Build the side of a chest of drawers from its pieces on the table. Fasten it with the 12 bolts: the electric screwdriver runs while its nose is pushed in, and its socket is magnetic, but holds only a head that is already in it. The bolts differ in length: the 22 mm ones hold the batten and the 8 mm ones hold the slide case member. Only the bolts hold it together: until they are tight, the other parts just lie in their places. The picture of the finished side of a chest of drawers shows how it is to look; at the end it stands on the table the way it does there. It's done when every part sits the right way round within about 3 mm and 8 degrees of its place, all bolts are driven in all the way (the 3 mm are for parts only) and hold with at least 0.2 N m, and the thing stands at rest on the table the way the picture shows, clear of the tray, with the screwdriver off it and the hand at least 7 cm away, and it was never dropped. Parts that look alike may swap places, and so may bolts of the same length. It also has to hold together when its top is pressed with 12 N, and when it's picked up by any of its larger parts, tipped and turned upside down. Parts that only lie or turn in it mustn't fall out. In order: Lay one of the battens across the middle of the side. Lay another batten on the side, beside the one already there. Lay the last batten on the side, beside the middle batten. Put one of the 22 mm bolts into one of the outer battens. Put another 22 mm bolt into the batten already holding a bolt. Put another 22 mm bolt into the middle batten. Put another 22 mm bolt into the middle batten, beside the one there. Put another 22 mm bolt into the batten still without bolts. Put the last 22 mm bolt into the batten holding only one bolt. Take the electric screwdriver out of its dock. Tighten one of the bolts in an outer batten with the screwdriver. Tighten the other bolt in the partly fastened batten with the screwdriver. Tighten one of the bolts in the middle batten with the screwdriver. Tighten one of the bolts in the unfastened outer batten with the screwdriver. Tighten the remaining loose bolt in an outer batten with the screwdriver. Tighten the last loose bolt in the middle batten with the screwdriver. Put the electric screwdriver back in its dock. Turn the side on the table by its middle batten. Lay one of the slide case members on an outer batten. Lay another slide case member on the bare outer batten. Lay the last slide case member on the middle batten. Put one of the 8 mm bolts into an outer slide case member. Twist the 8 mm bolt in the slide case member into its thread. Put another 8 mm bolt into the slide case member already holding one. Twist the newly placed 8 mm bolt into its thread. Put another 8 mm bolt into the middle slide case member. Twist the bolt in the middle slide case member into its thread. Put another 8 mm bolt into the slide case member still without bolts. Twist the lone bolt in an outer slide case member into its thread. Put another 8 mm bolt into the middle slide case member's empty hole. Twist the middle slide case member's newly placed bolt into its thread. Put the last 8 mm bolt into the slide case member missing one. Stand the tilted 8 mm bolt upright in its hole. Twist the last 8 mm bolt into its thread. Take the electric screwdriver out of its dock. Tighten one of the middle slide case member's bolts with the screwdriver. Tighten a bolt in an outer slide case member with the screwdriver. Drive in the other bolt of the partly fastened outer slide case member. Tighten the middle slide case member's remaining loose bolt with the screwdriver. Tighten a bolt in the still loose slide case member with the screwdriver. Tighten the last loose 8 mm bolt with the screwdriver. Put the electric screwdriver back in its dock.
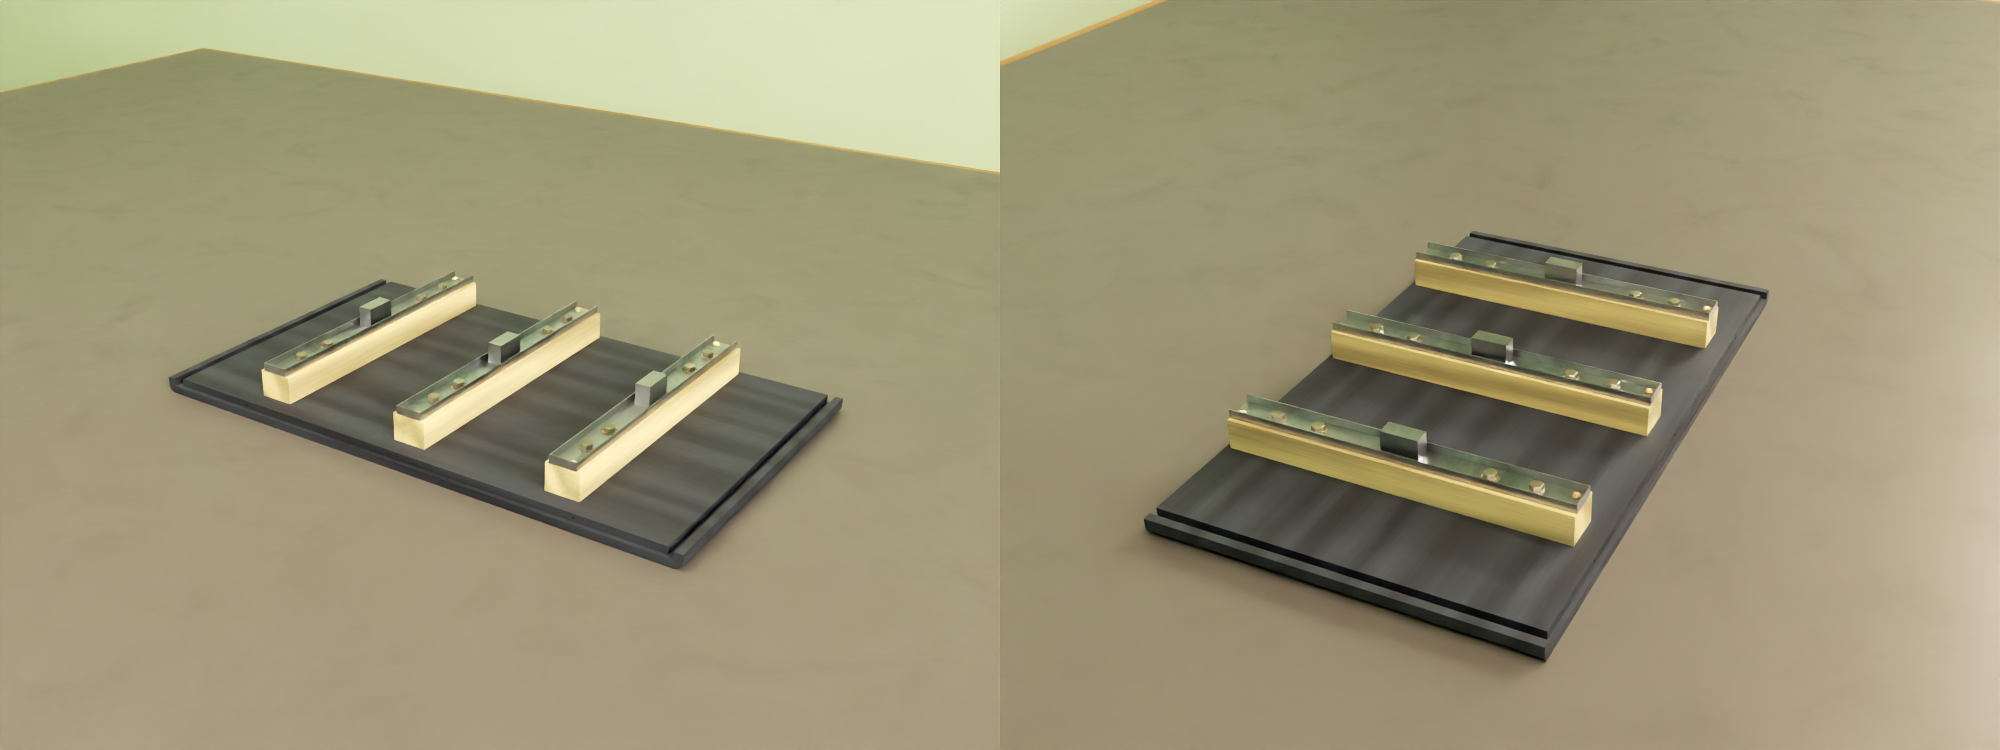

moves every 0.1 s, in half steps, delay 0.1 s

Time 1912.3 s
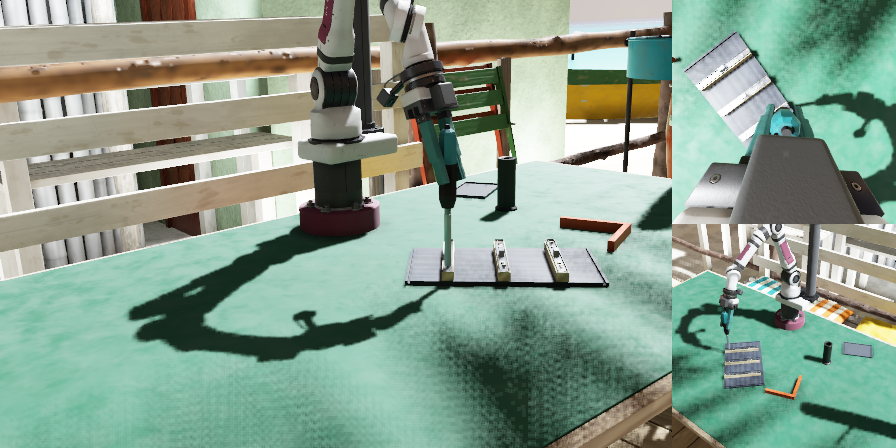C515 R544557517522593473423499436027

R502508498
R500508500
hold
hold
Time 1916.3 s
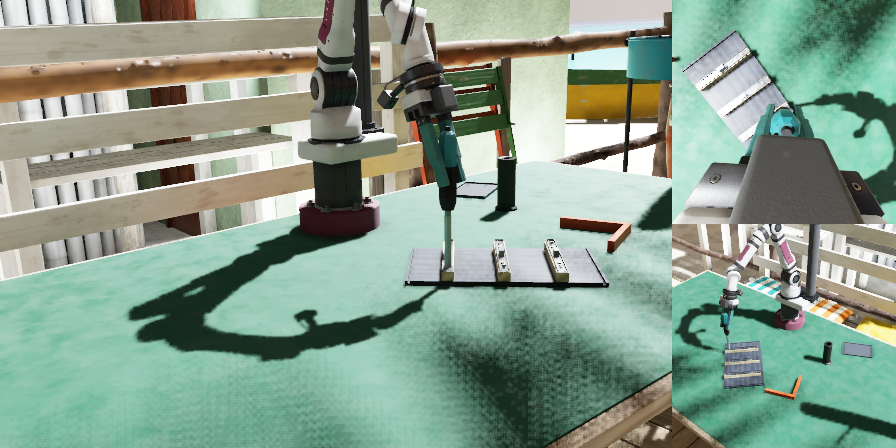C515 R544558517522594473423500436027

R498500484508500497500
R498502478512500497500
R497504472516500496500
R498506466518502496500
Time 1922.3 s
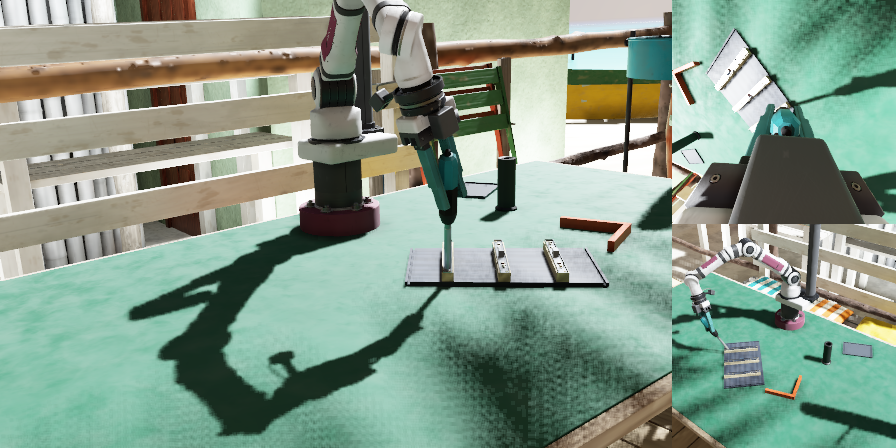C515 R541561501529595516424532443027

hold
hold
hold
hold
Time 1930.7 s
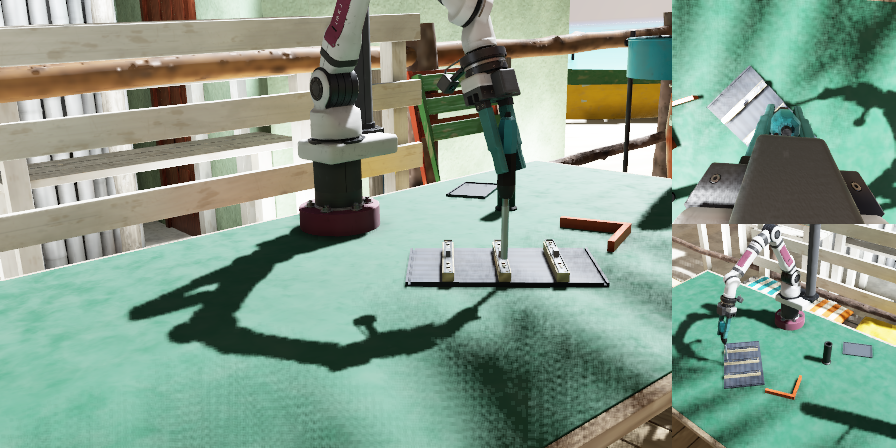C515 R565553512519594471417499444027

R500502502500500498500
hold
hold
hold
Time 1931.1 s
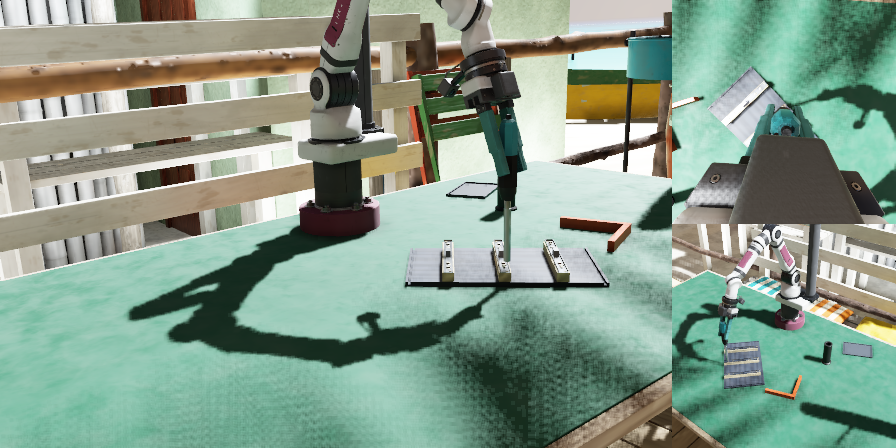C515 R566554512520593469417500444027

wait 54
R500500500
R498502502
R499506506
R498508504
R498508502
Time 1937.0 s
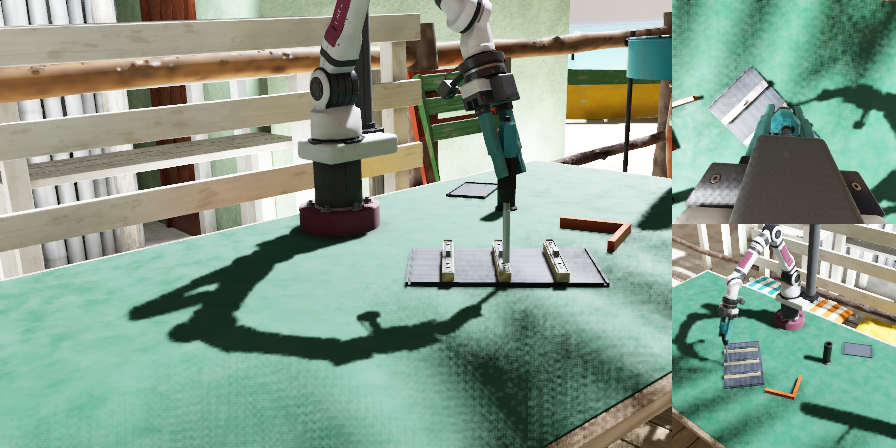C515 R565555513520593469417500445027

R498508502
R498508500
R500508500
hold
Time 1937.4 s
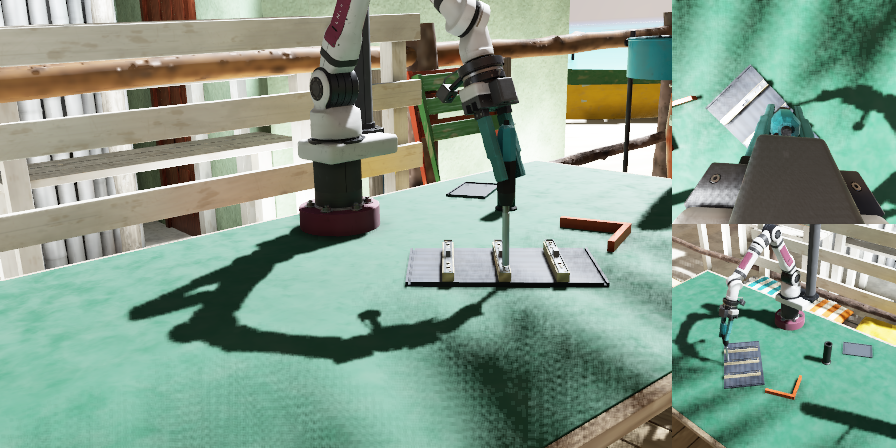C515 R565556513521593469417500444027

hold
hold
hold
hold
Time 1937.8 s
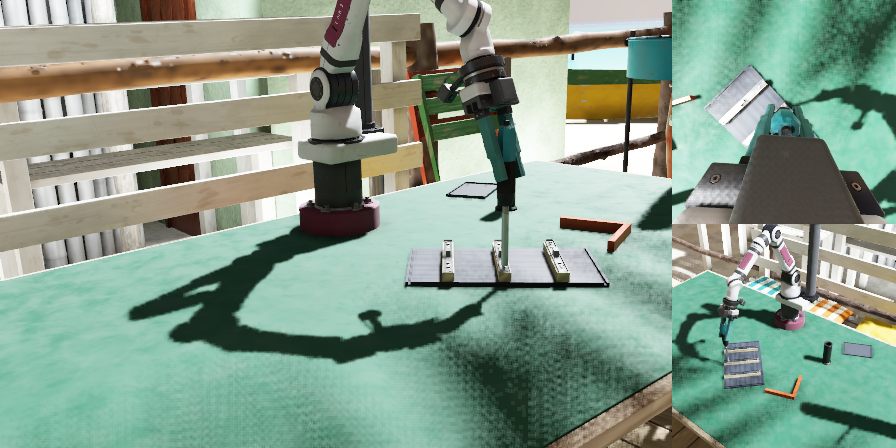C515 R565556513520593469417499444027

hold
hold
hold
hold
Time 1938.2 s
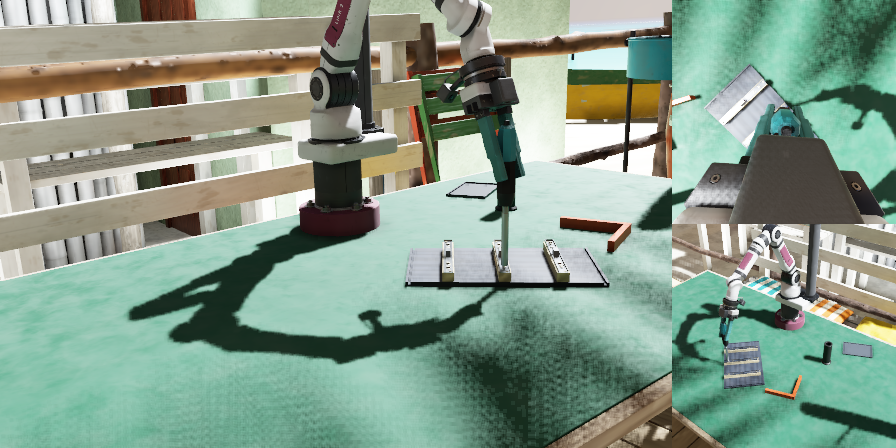C515 R565556513519593469417499444027

hold
hold
hold
hold
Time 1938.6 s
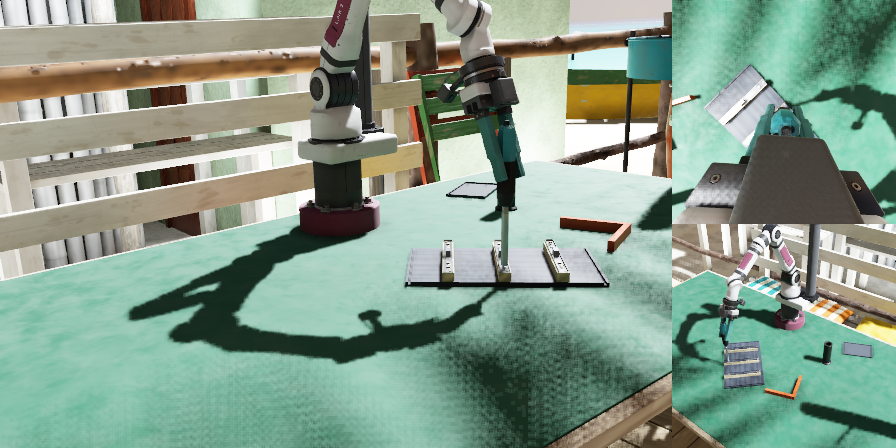C515 R565556513519593469417499444027

R502504502500500498500
hold
hold
hold
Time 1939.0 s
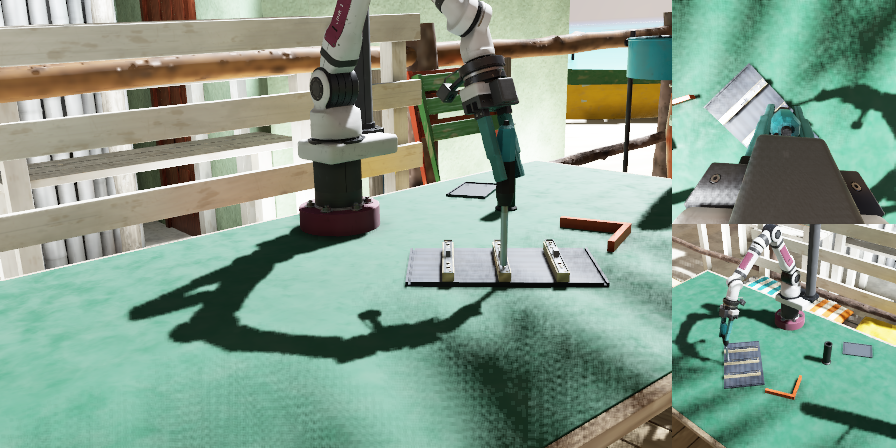C515 R565556513519593469417499444027

hold
R502506504
R502506504
hold
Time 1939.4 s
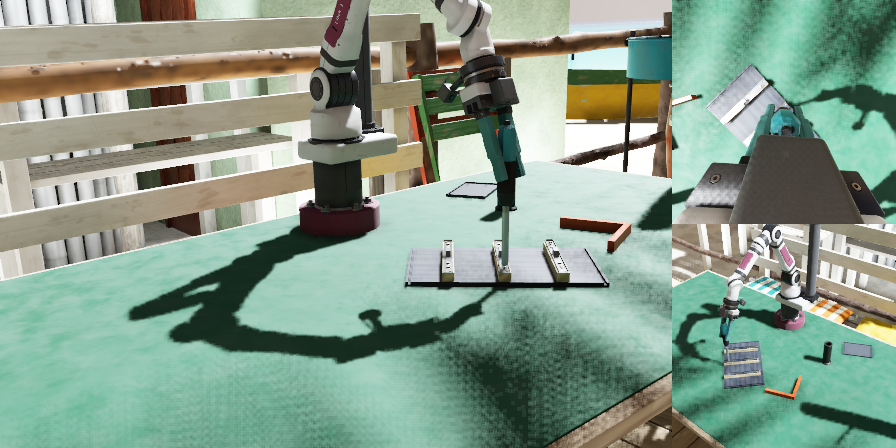C515 R565556513520593469417499444027

hold
hold
hold
hold
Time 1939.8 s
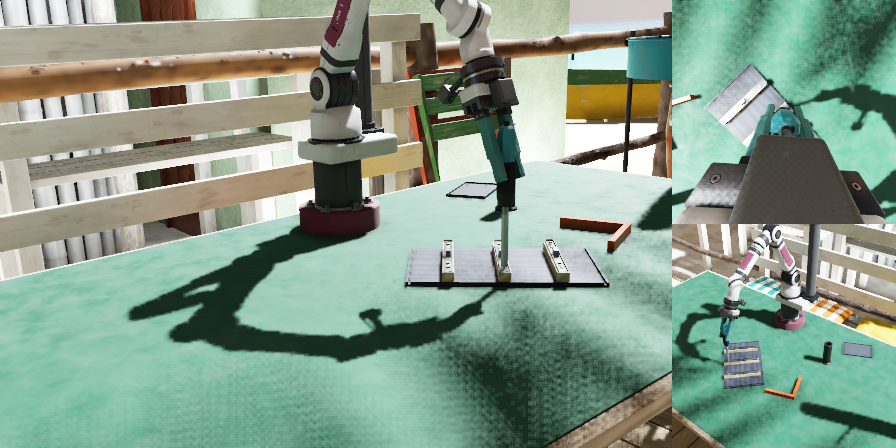C515 R565556513520593469417499445027

hold
hold
hold
hold
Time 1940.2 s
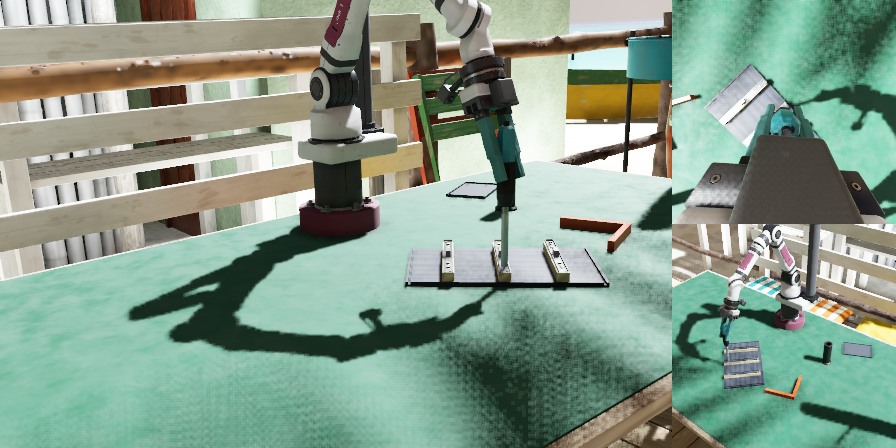C515 R565556513520593469417499445027

hold
hold
hold
hold
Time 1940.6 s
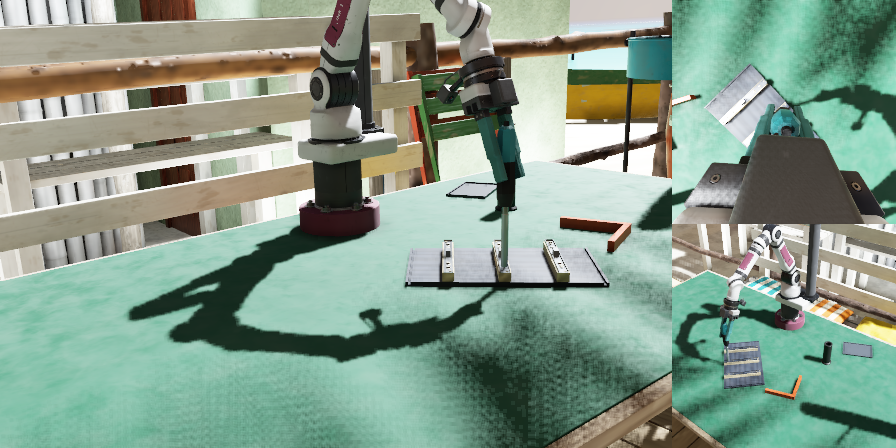C515 R565556513520593469417499445027

hold
hold
hold
hold
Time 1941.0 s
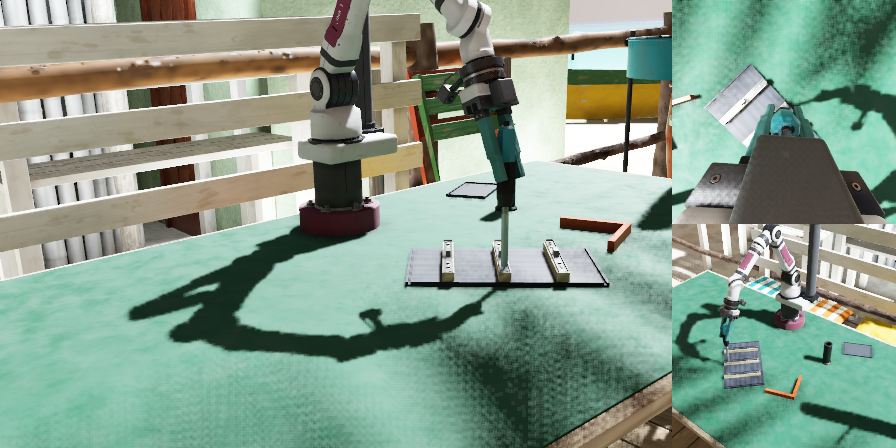C515 R565556513520593469417499445027

hold
R500508502
hold
R500508502
